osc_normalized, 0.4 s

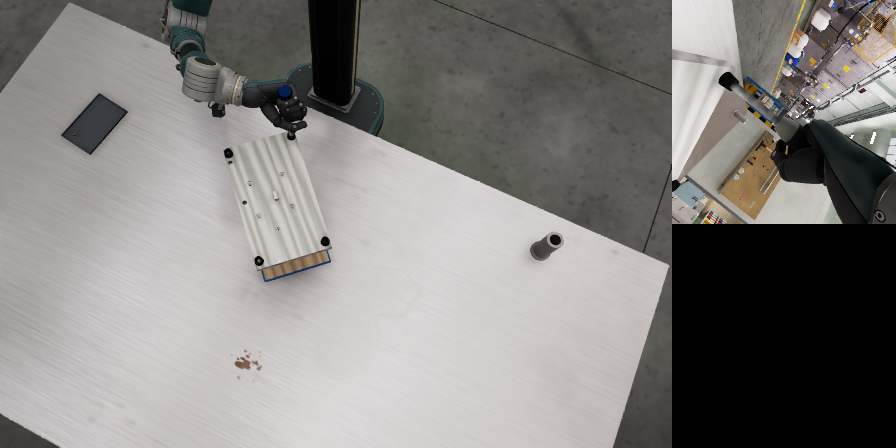R 440 191 289, 43 90 -9, -90 41 -15, 0, tips 35 65 102, 20 39 66, 6 37 66, -10 34 62, -22 33 58. Base. Camera 885 477 1310, -28 -13 -95, -44 90 1

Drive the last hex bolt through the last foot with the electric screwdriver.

[0.000, 0.000, 0.000, 0.000, 0.000, 0.000, 1.00, 0.000, 0.000, 0.000, 0.000, 0.000, 0.000, 0.000, 0.000, 0.000, 0.001, -0.007, -0.002, 0.000, 0.000, 0.000, 0.000, 0.000, 0.000]
